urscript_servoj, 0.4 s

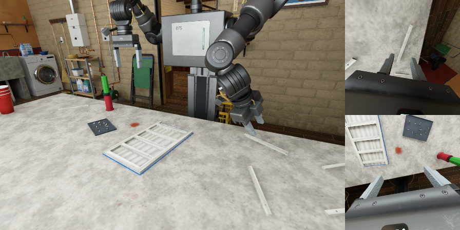R joints 142 11 -137 114 -39 34 -173, 469 -142 278, 0 0 -100, 0 -100 0, 110. L joints 108 21 -148 89 -74 30 30, 465 401 91, -43 36 -83, -80 29 53, 44. Torso joints 679. Base. Camera 1094 434 388, -79 -46 -40, -49 87 -3
servoj([2.4707, 0.1855, -2.3938, 1.9974, -0.6874, 0.5857, -3.0107]) # right
rq_move(0) # right
servoj([1.8796, 0.3690, -2.5800, 1.5521, -1.2851, 0.5166, 0.5290]) # left
rq_move(153) # left
set_torso([0.679])
set_base([0.000, 0.000, 0.0000])

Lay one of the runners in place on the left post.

servoj([2.4711, 0.1823, -2.3911, 1.9987, -0.6877, 0.5850, -3.0062]) # right
servoj([1.9001, 0.5436, -2.4906, 1.7384, -1.2198, 0.3251, 0.6054]) # left
rq_move(195) # left
